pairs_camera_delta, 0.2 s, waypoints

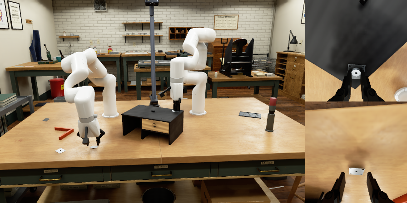R -316 209 1253, 4 83 55, -100 4 1, 48. L 143 31 1415, 2 96 28, -22 -27 94, 19. Camera 585, -1 -96 -27

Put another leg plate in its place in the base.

R: position x=-1 y=+8 z=+2 rotation rx=+2.1 ry=+4.0 rz=+2.6 | L: position x=+0 y=+3 z=+1 rotation rx=-0.1 ry=-0.2 rz=+0.0 grip=-19
